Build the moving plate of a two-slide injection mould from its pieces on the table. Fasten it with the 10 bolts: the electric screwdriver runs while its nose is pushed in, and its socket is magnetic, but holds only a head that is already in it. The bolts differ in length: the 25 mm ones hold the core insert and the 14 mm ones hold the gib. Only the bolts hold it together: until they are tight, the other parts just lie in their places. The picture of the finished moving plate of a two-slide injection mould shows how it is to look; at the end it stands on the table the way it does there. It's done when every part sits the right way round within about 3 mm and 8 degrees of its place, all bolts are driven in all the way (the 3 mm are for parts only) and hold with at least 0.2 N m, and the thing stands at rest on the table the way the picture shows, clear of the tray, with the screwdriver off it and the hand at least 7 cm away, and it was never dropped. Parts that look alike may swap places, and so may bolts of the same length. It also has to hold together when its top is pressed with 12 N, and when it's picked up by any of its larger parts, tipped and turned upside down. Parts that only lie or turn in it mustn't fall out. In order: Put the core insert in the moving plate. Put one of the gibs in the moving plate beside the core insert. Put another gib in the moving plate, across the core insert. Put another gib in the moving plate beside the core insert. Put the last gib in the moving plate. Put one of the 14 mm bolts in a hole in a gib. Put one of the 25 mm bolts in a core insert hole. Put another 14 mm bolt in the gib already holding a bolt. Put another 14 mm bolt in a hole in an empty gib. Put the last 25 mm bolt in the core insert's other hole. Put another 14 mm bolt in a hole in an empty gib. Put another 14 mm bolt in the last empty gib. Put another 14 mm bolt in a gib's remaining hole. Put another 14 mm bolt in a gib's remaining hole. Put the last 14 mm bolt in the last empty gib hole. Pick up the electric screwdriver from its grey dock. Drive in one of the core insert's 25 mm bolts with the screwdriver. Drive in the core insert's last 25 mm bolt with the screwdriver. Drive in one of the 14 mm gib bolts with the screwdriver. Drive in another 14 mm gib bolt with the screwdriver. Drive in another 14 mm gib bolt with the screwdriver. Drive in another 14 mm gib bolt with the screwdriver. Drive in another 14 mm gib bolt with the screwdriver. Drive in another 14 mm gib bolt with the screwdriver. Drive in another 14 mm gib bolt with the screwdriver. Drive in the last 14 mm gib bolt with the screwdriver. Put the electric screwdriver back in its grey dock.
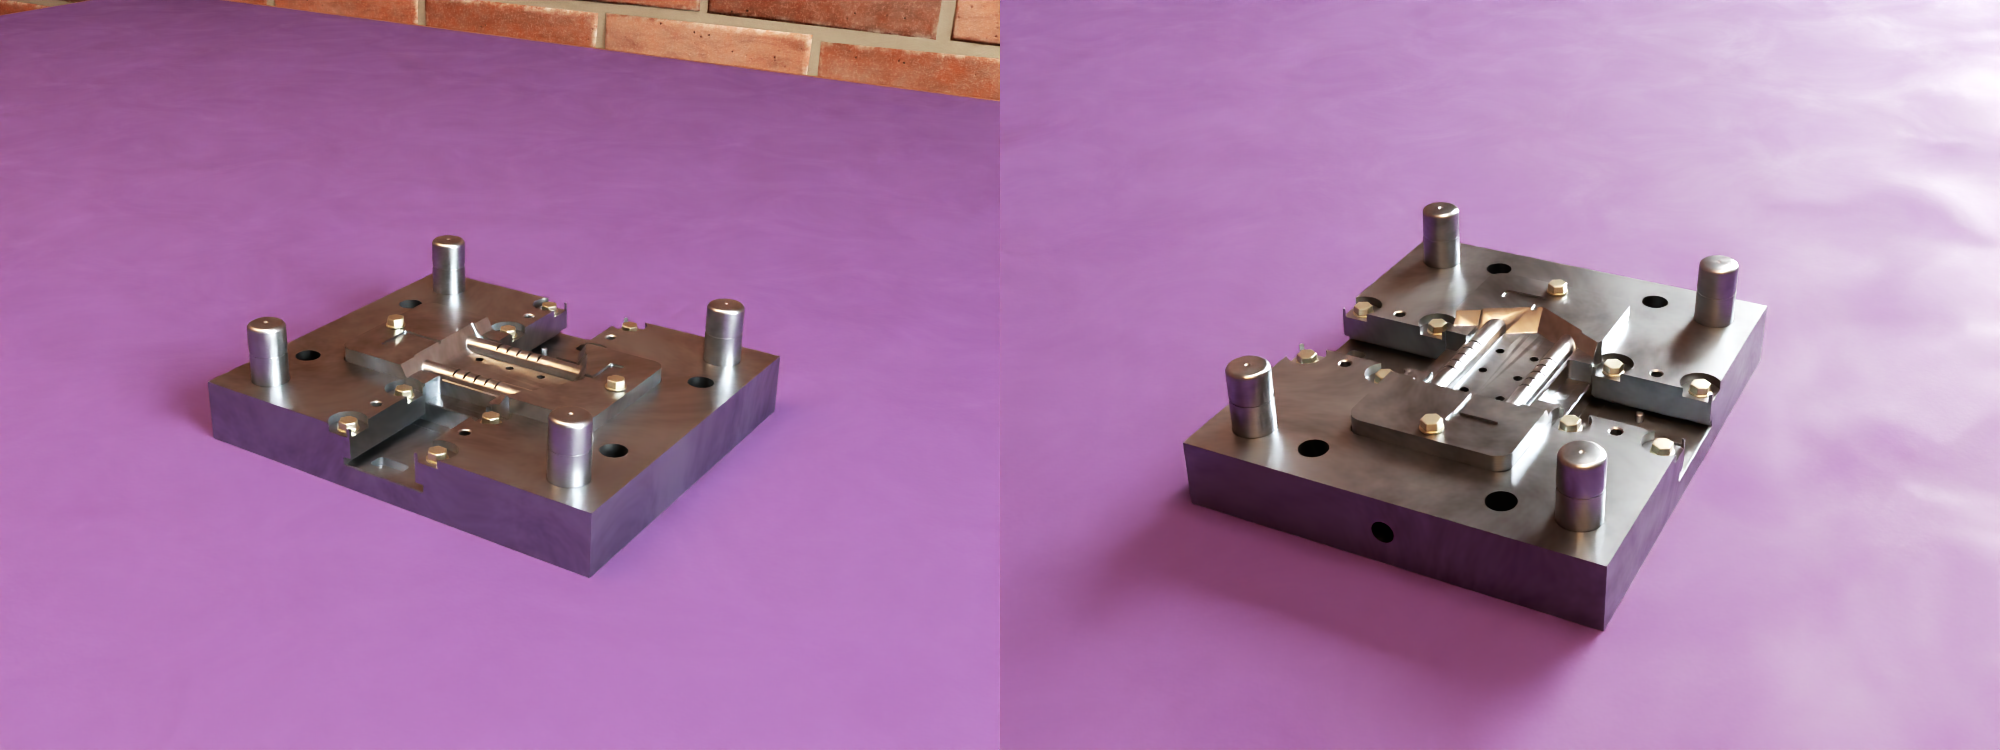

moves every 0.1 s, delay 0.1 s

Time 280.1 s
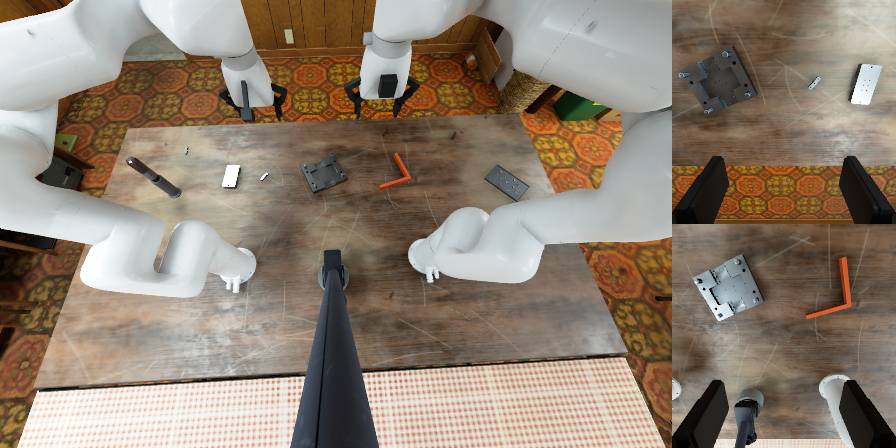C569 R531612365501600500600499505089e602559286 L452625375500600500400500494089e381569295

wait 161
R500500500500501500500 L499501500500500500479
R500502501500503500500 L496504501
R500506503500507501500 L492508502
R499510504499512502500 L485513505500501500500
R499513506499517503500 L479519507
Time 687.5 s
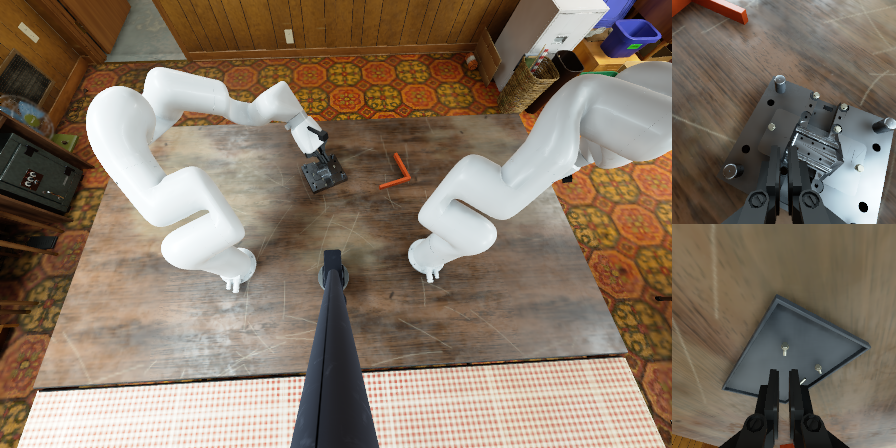C569 R682688364467594508473499404008e618574325 L494685384554572456436500423006e396593341

R501507499
R500507500 L500502501
R501506499
R500505500 L500502501
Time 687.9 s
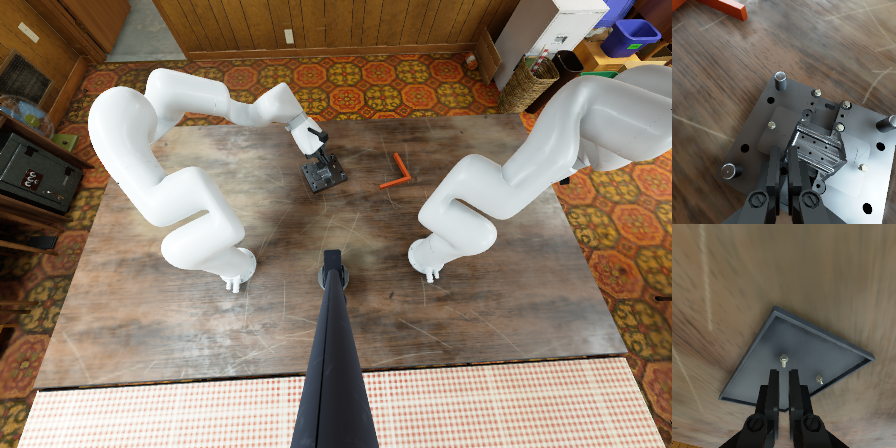C569 R682691364467594508473499404008e619575326 L493686384554572456436500423006e396594342

R500503500 L499501500
R500502500 L498502499
R500502500500501500500 L499501498
R500502500500502500500 L501501498
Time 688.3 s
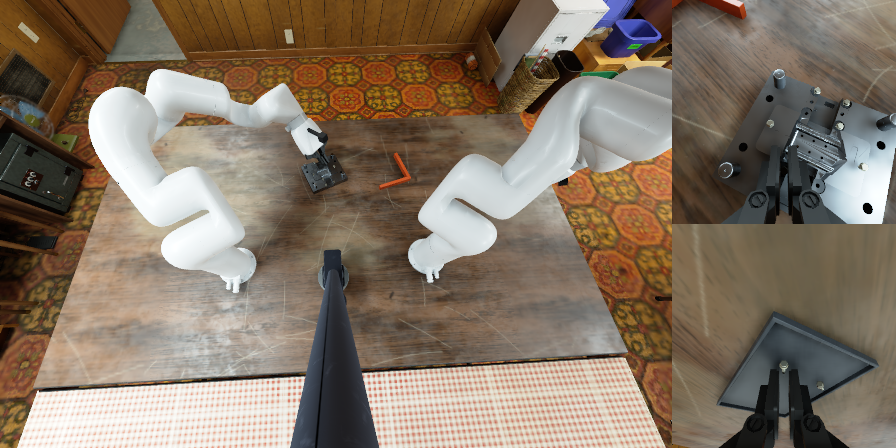C569 R682692364467594508473499404008e620576327 L493687384554572456437500423006e395594342

R500502500 L502501498
R500502500 L502502499
R500503500 L502501500
L501501501
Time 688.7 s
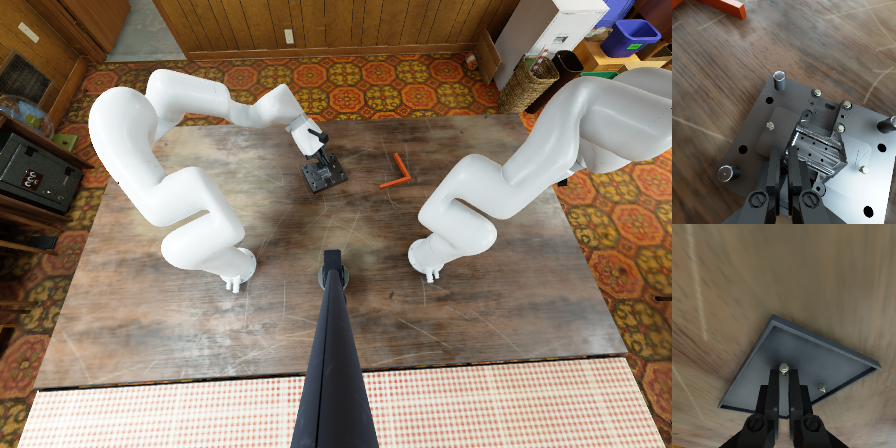C569 R682692364467594509472499404008e620576327 L494687384554572456436500423006e396594342

L500501502
L499501502
R500502500 L498501501
hold
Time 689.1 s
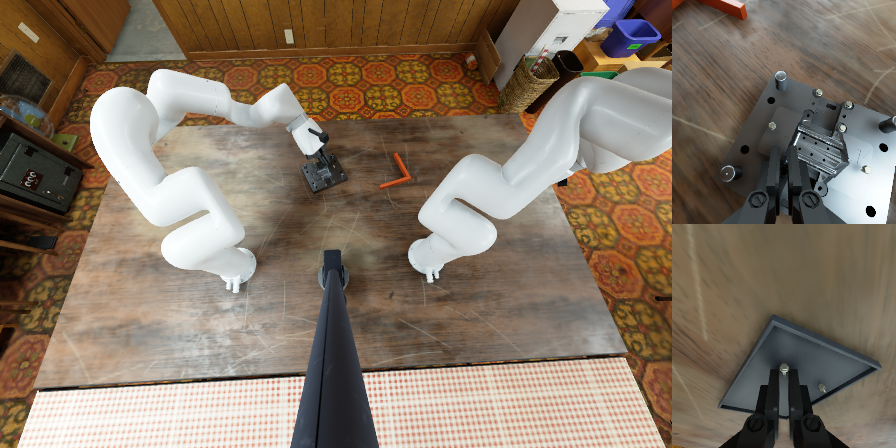C569 R682692364467594509472499404008e620576327 L494687384554572456436500423006e396594342

hold
R500501500 L500500499
hold
hold
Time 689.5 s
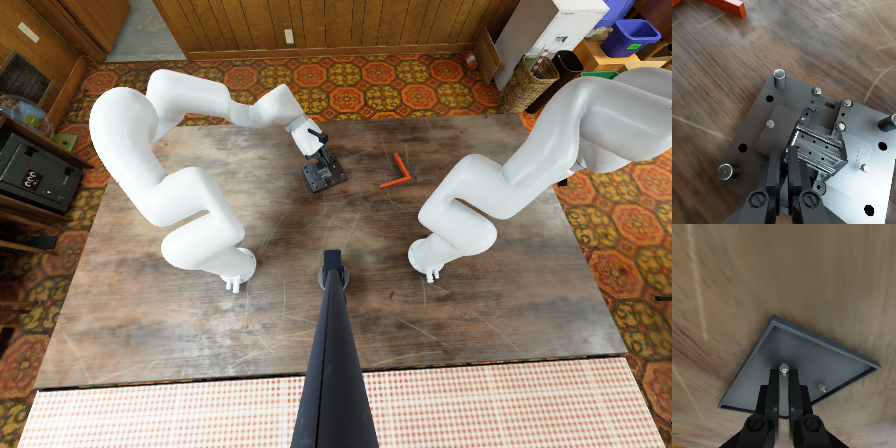C569 R682692364467594509472499404008e620576327 L493687384554572456437500423006e396594342

L501500500
hold
R500501500500500499495
hold
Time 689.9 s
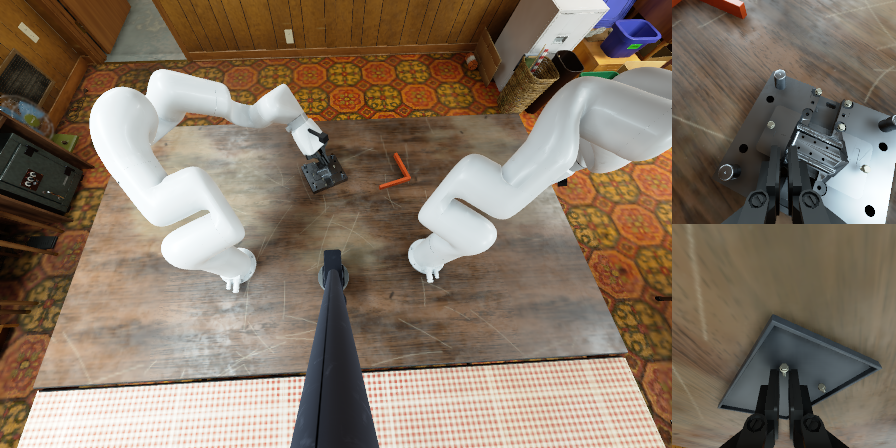C569 R682692364467594509472499404007e620576327 L494687384554572456437500423006e396594342

R500501500500500500500 L500501500
hold
L500502500
hold
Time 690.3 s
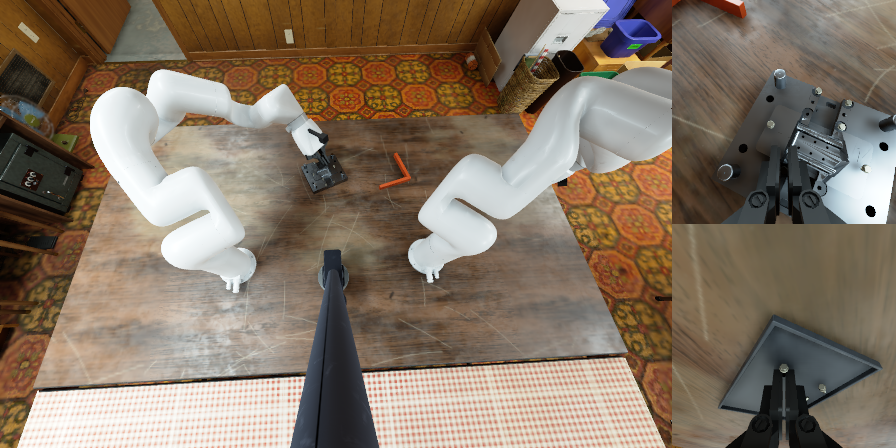C569 R683692364467594509472499404002e620576327 L494688384554572456436500423006e396594342

hold
L500501500
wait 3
Re504499494
hold
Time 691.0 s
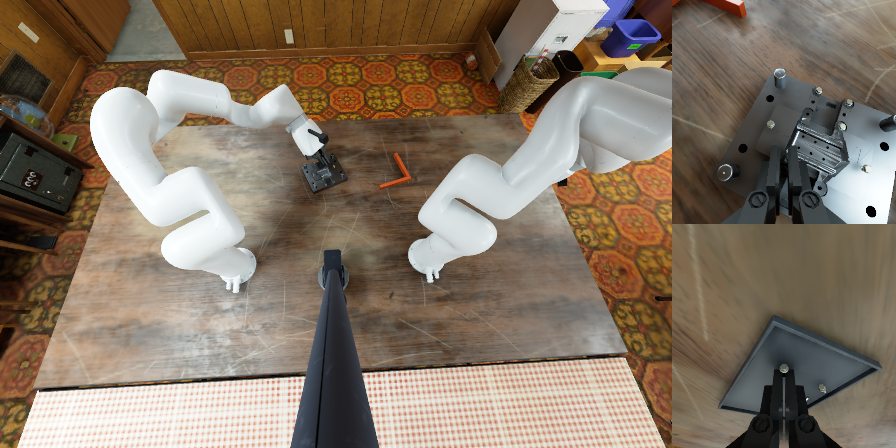C569 R683692364468594509472499404001e620576326 L494688384554572456436500423006e396595342

hold
R499501500
hold
hold
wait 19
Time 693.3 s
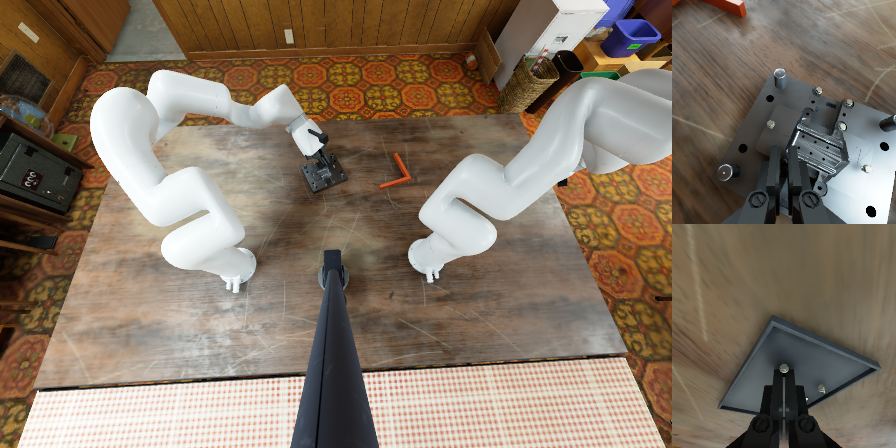C569 R683692364468594509472499404001e620575325 L494688384554572456436500423006e396595342

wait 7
L500501500500500500514
R499499500 L500501500500500500506
R499496500
R499489501
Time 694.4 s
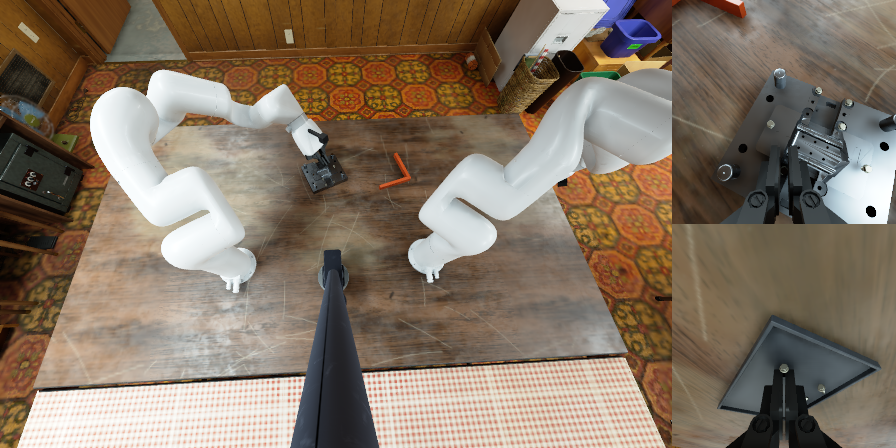C569 R682692364467594509472499404001e620575325 L494688384554572456436500423014e396595342

R499483501500501500500
R493481502498504501500
R484481502496508503500
R473483504494513505500
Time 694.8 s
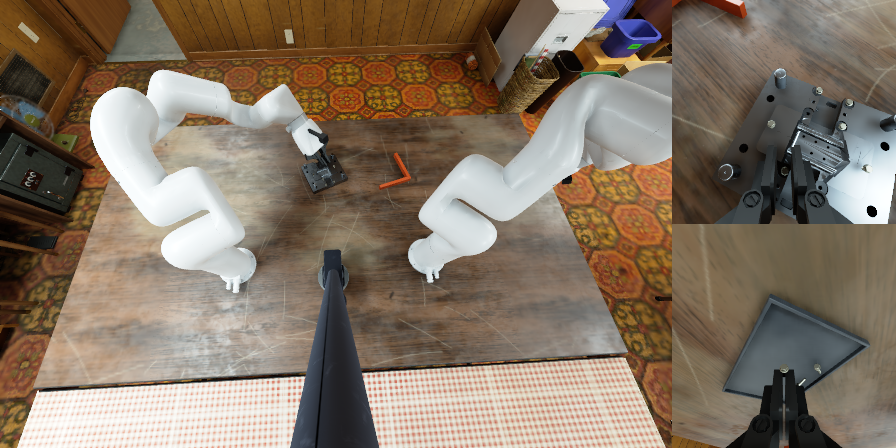C569 R680685364467594509468497405001e616571322 L494688384554572456436500423012e396595342

R464485504492518506500
R455490506490521507500 L500500499
R449492508488524507500 L500498499
R447495507487526508500 L501494499501500501500
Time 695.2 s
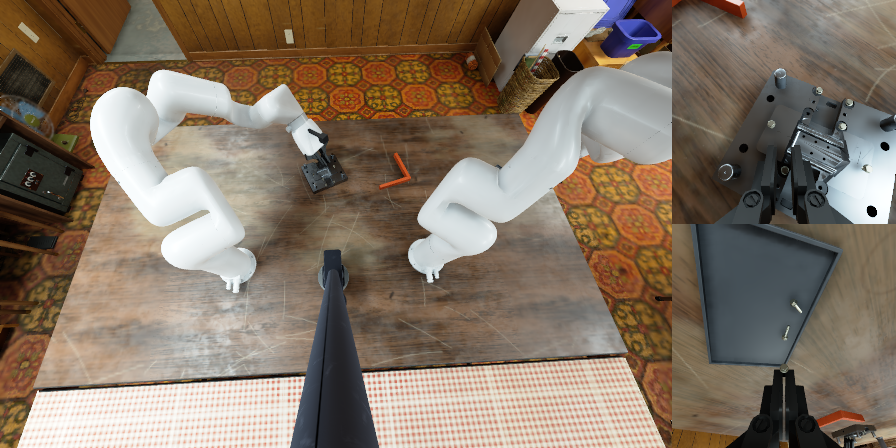C569 R663679367461592507443482420001e607565318 L494688384554572456436500423012e396594342

R447496507486526508500 L502490500502499501500
R446496506485526508500 L504487499502498500500
R447495506485525507500 L505487497503496500503
R447494506485525507500 L509484496504495500500
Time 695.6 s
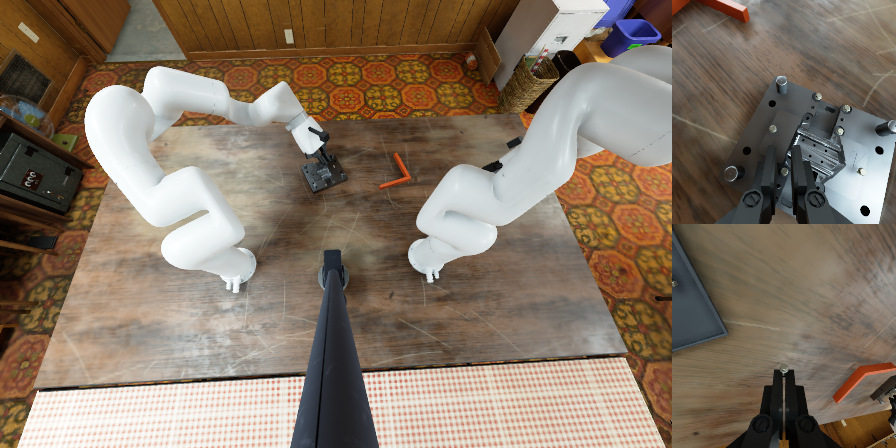C569 R643678369454589505423463448001e601562314 L494684383554573458438501422012e396592340

R447494508484525508500 L512482496505493500500
R446493508483525508500 L515481496505491501500
R447493506483524507500 L519480495506489501500
R447494507483523506500 L521481496505487500500
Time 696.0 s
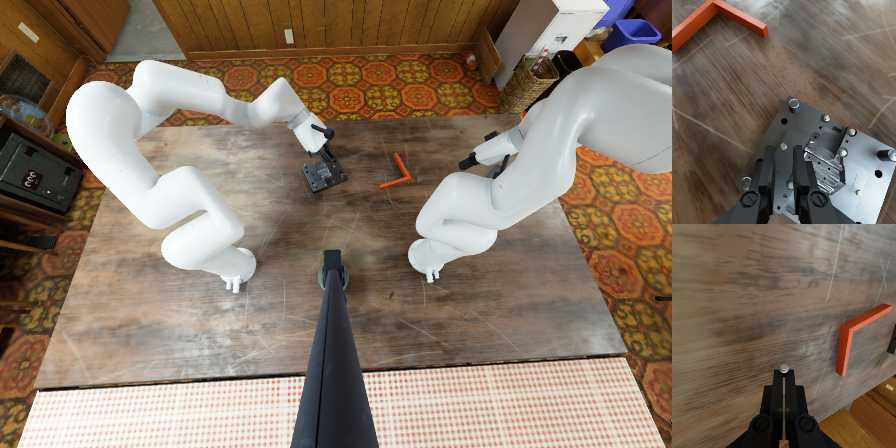C569 R618675372445584503416445495001e594559306 L500676382557576471448507415015e397582333

R446495508482524506500 L522481497504486500500
R447494509481524507500 L524480498503484500500
R448494509481523507500 L526480497502484500500
R448495508481522506500 L525482499499484500500
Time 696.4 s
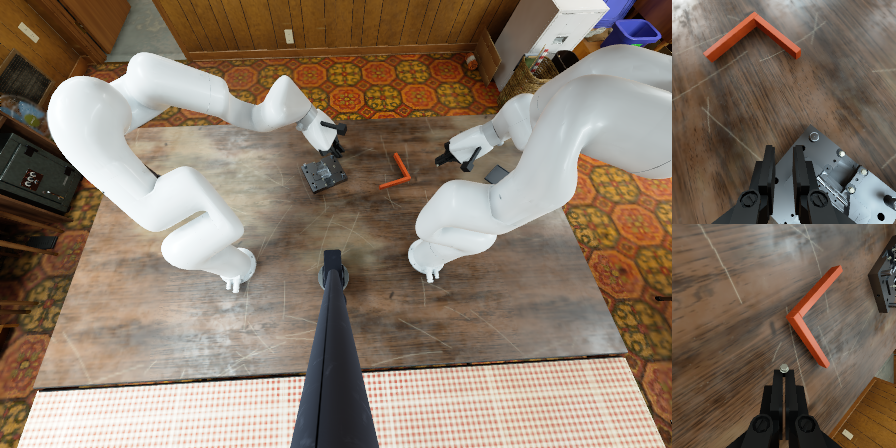C569 R595672376438579501428443539001e590558303 L510667380562578488467511406015e402574327

R448495509480522506500 L524482502497484500500
R447495508480522506500 L524484502496485499500
R447496506479521505500 L521488504496486499500
R447496506479521505500 L519491504496488499500
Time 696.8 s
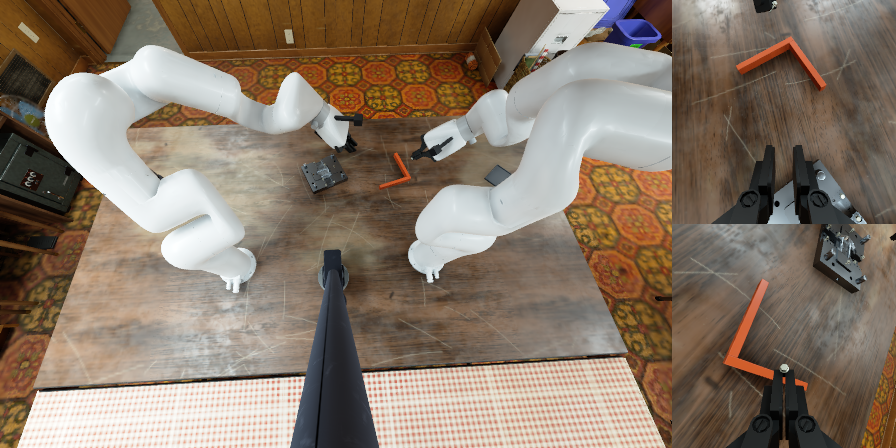C569 R572671379432573499451455575001e587557302 L520660381564577498489506401015e410570324

R447496506479521505500 L518492503496490499500
R448496505479520505500 L513497502497492500500
R450496505480518505500 L507500502499494500500
R456499504483515504500 L504502500499496499500
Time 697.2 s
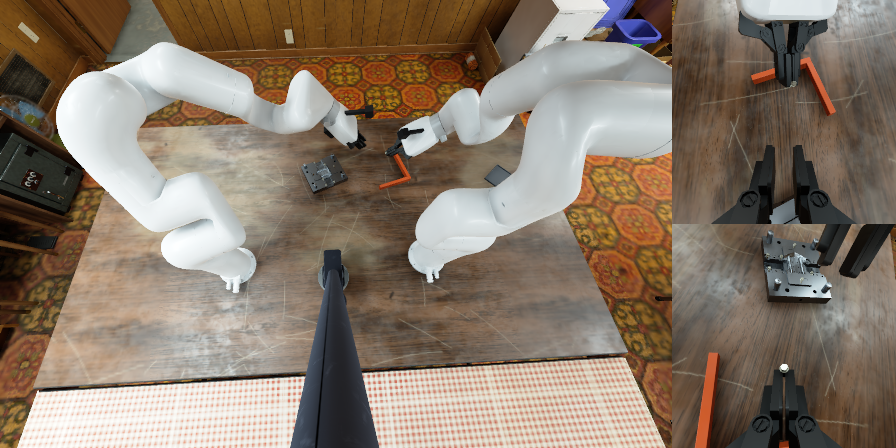C569 R550669382427568497478481596001e585558304 L527658382564577503503501400015e416569323

R460502502486512503500 L503503500
R472504502491508502500 L501504501500499500500
R480505502495505502500 L500504500
R488505502497503501500 L499503500
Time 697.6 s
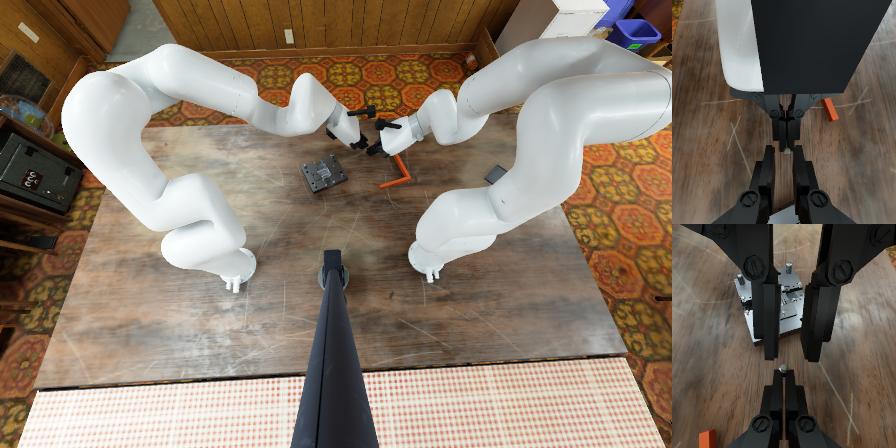C569 R535670383423564496494498600001e583558308 L528659382564576504506500400015e416570324

R493504500 L500502500
R496502500
hold
R500501500 L500500500
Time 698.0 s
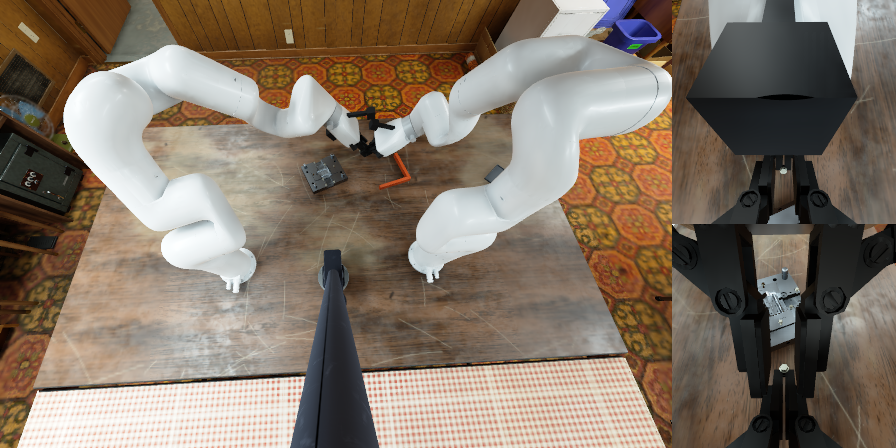C569 R532671383423564497496500600001e582559309 L528660382564576504506500400015e416570325

hold
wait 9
L499501500500500500496
L499504500
L499507500
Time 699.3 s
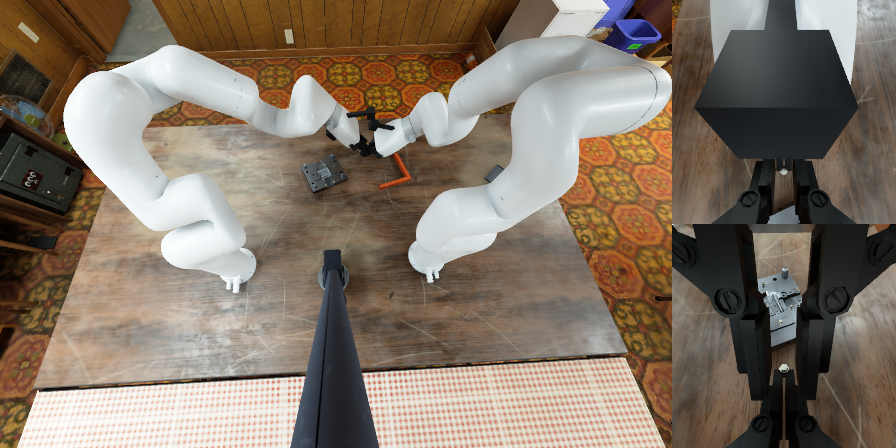C569 R532672383423564497496500600001e582559309 L527660382564576504506500400012e416570325

L500509500
L499509500
L499508500
L500506500
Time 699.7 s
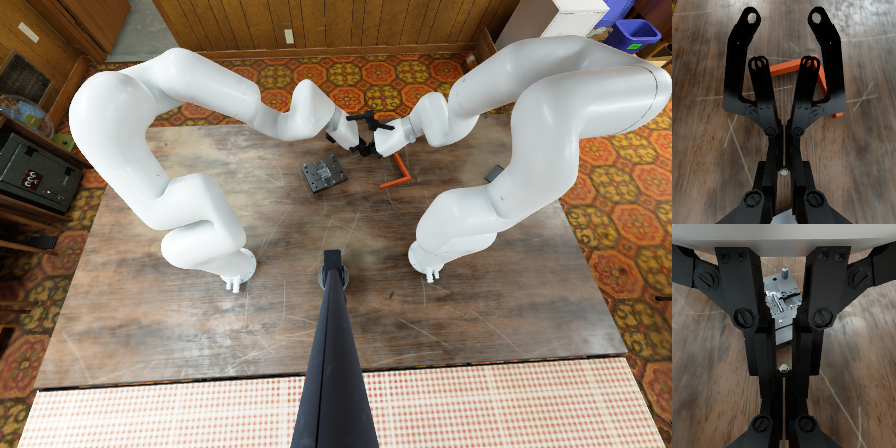C569 R532672383423564497496500600001e582559309 L527664382564576504506500400011e416572327

L500504500
L499503500
hold
L500501500
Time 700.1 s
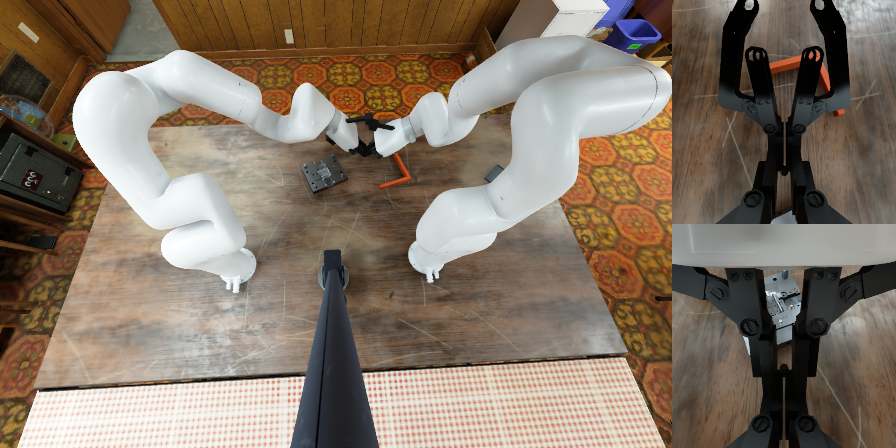C569 R532672383423564497496500600001e582559309 L527666382564576504506500400011e416572328

L500501501
hold
L499502500
hold
L500501500
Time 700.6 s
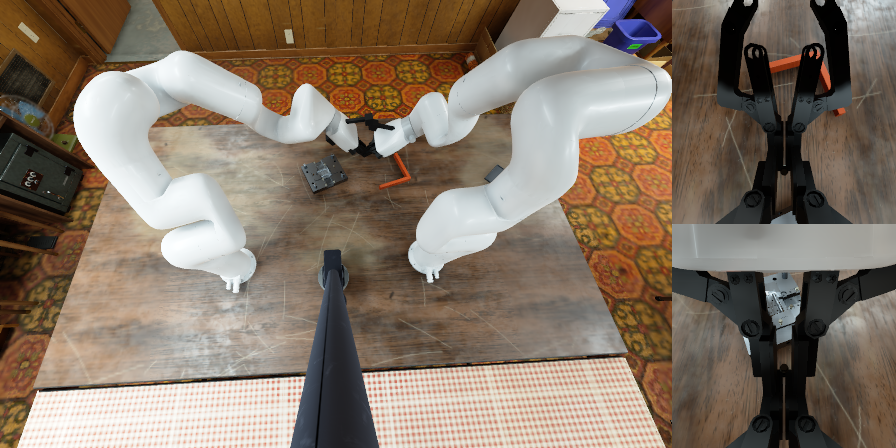C569 R532672383423564497496500600001e582559309 L527666382564576504506500400011e416572328

L501500500500500500489
hold
hold
hold
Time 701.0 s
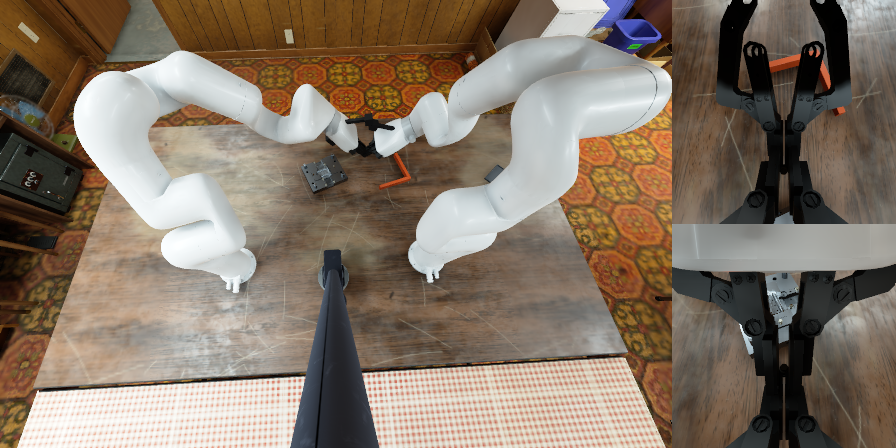C569 R532672383423564497496500600001e582559309 L527666382564576504506500400006e416572328

L500501500
hold
hold
hold
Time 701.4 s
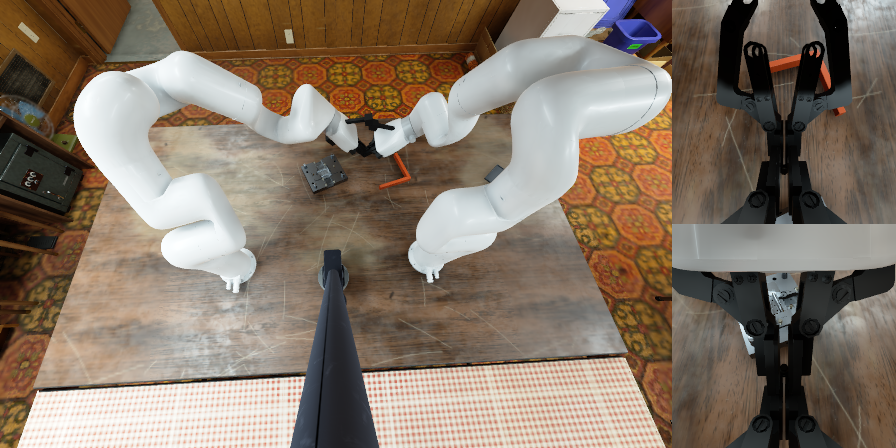C569 R532672383423564497496500600001e582559309 L527666382564576504506500400006e416572328

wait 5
Le492506507
hold
hold
R500499500
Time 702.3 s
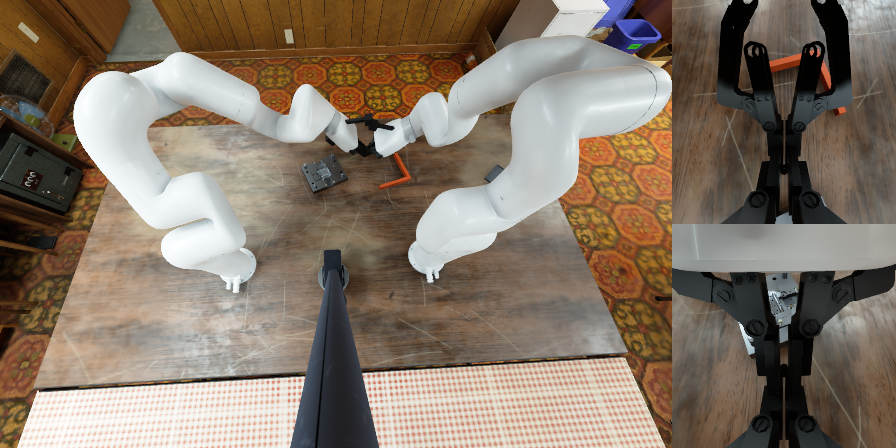C569 R532672383423564497496500600001e582559309 L527666382564576504506500400006e414574329

hold
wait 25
R500500500500500500514
R500500500500500500503
hold
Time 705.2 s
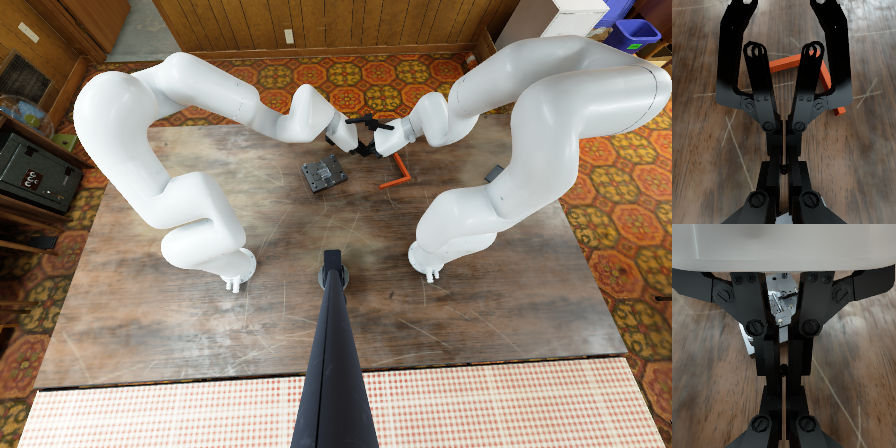C569 R532672383423564497496500600012e582559309 L527666382564576504506500400006e414574330

R500499499 L499499501500499500500
R502498499 L498498501
R506497500 L497496499
R511494500500500500500 L495495500
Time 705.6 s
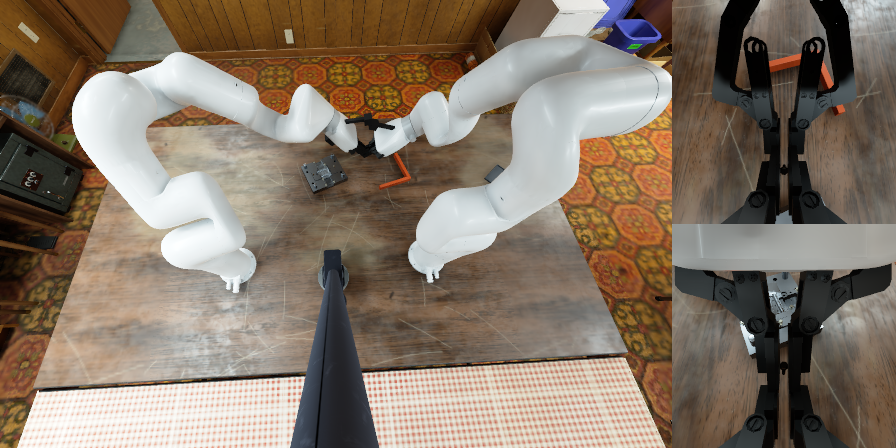C569 R533671383423564497496500600008e582559308 L526665382564576504507500400006e414573329

R514489500 L492496501
R521485501 L488499502500501501500
R527484500499500498500 L482504504499501503500
R533485498498501496510 L473510506499500505500
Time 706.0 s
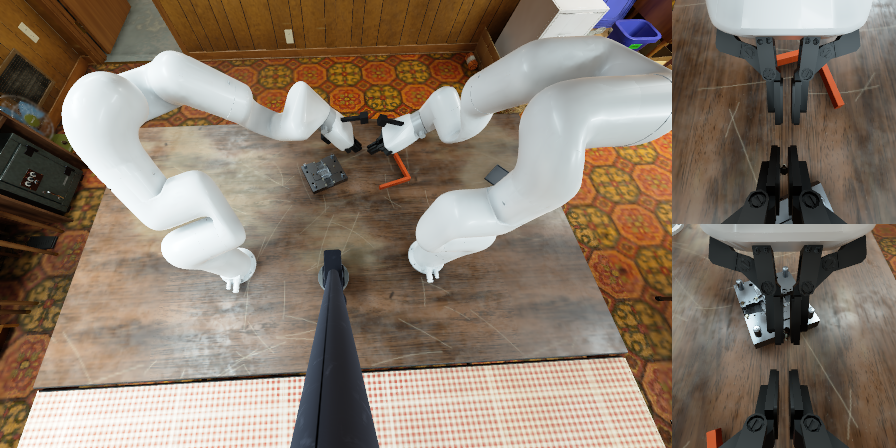C569 R541665383424565497496500600008e584557303 L521665383563578504506500400006e411572327

R536489496496502494500 L465515507499500506500
R542495494494503492500 L460519509500500506500
R546501493494503489500 L457521511500500507500
R550505493493504487500 L459522510499500508500
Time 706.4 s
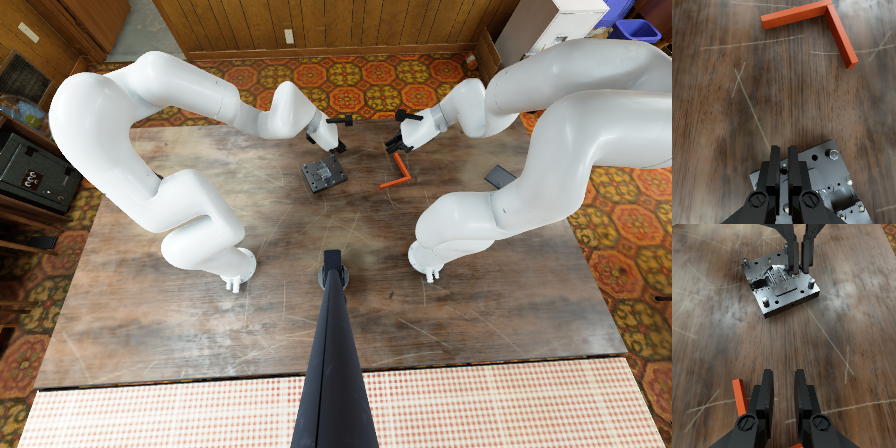C569 R559663380432573496501507600018e586557297 L504673387555583504506500400006e407571325

R551508492492505486500 L466519510499500507500
R555509493493506485500 L473518508500500505500
R553511493493506485500 L482515505500500503500
R552510493493506485500 L489513502
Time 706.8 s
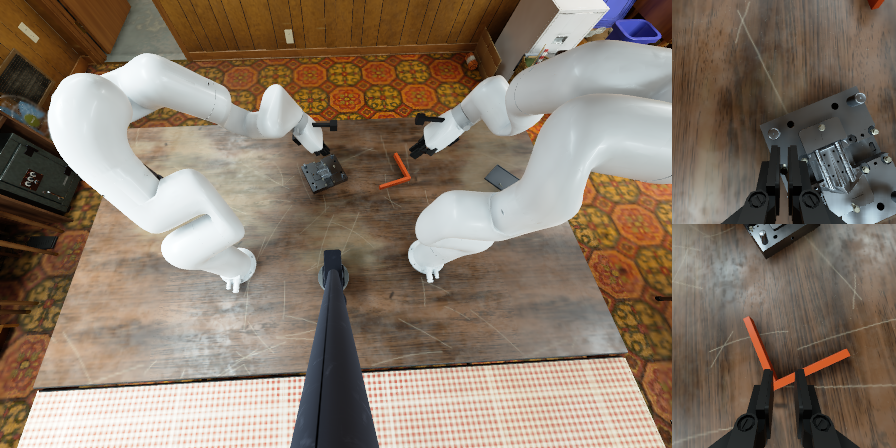C569 R581666377447585493512516598018e587557296 L492681390549587503506500400006e405572325

R551509492494506485500 L496509501500500501500
R552508492494506485500 L498507501
R552509491494506485500 L501504500
R553509491495507485500
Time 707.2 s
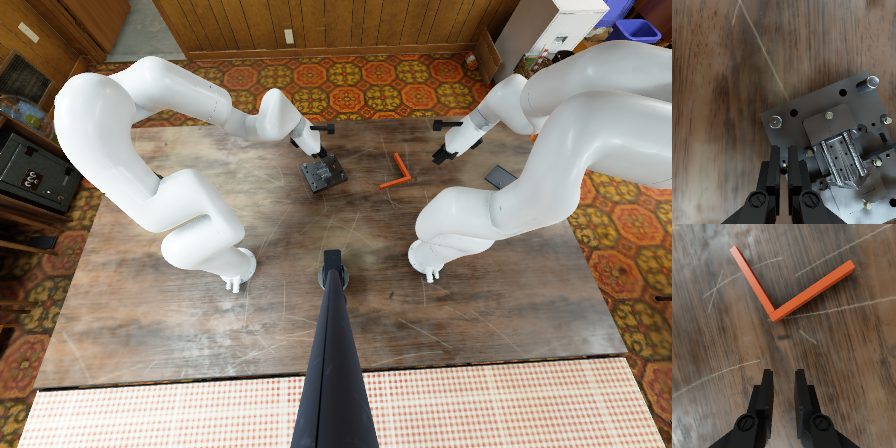C569 R603670373465593489525521595018e588557297 L491684390548588503506500400006e405573327

R552509490496507484500 L500501500
R551509490496507484500
R551509490496507485500
R552509490496507485500
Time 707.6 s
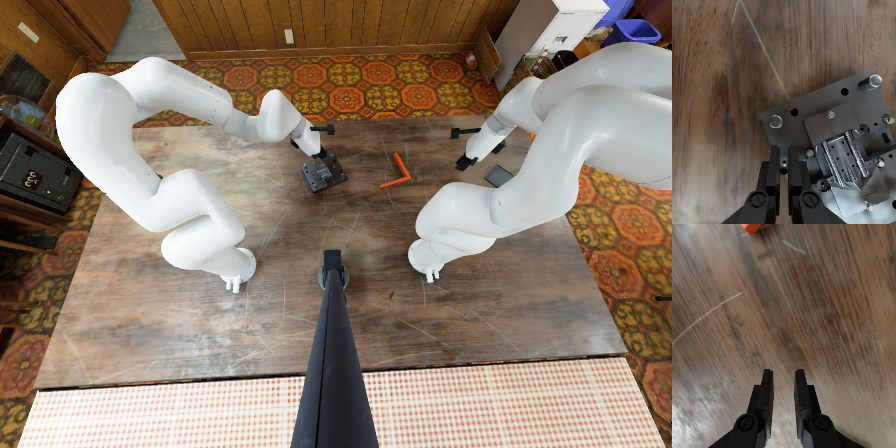C569 R625673369484598486539519590018e590557299 L491684390548588503506500400006e405573327

R553509491497507484500
R551508492498507484500
R554508492498507484500
R554508492498507484500
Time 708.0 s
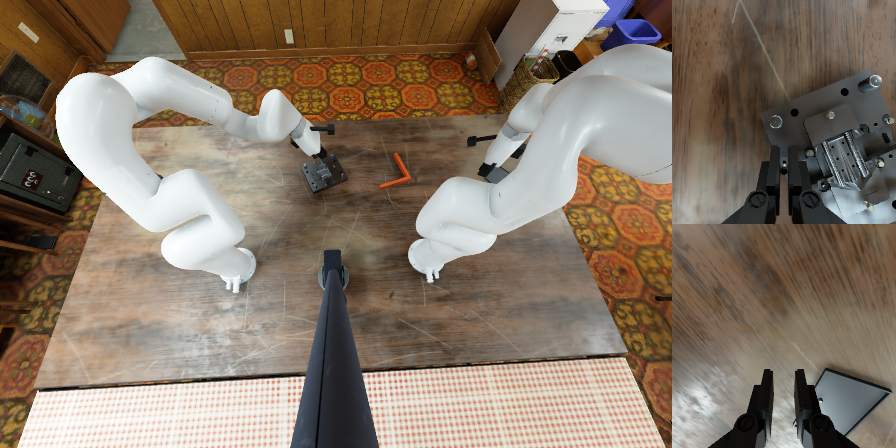C569 R647677365504598483552513585018e593558304 L491684390548588503506500400006e405573327

R551509492499506484500
R543508494500505486500
R535510495500505489500
R528510497500504491500
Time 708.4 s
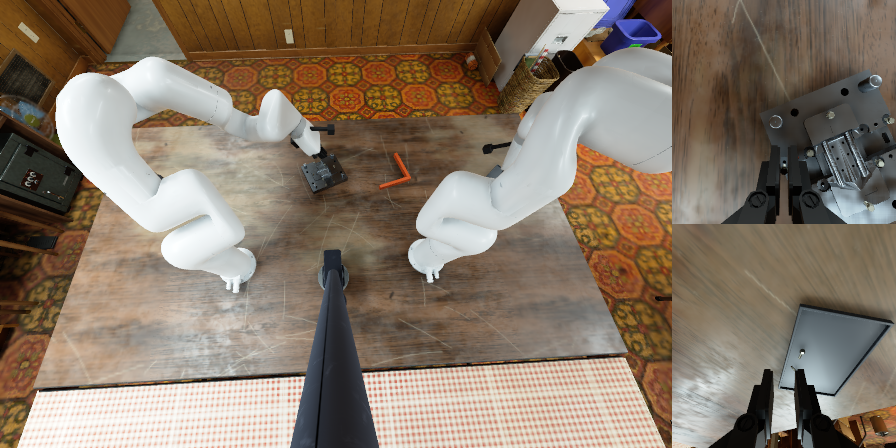C569 R666680362521596480561503579018e597560310 L491684390548588503506500400006e405573327

R518510497500502494500
R510510498500501496500
R504509499500500498500
R501507500
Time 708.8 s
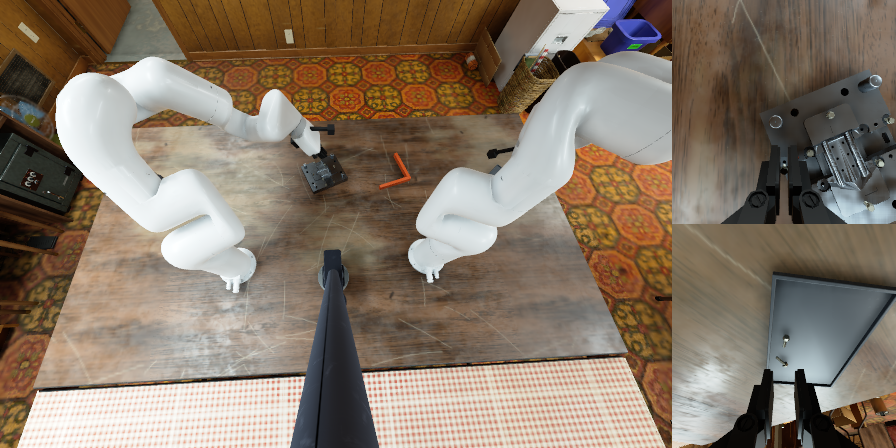C569 R671684361526594479563499578018e599562314 L491684390548588503506500400006e405573327

R500504500
R500502500
R500501500
R500501501
